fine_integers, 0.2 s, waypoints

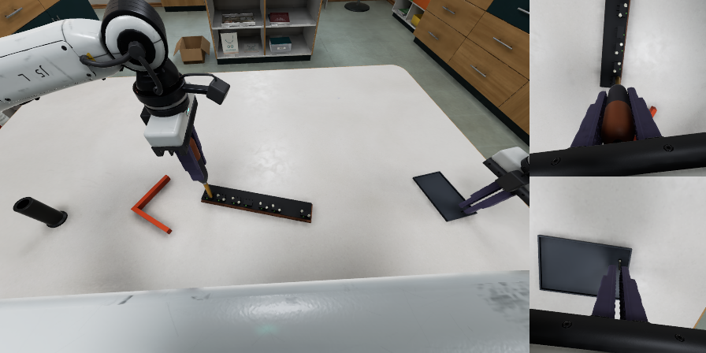R 345 -563 32, 0 0 -100, -98 -19 0, 7. L 413 131 164, 0 0 -100, -100 0 0, 32. Base. Camera 141 -4 524, 56 -3 -83, -5 -100 0
34542,-56315,3244,24225,-19997,30,667,41288,13070,16389,-22171,22230,-4,3179,0,0,0

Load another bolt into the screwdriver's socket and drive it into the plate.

34527,-56317,3251,24227,-19999,32,833,41287,13070,16390,-22169,22223,-11,2210,0,-8,1
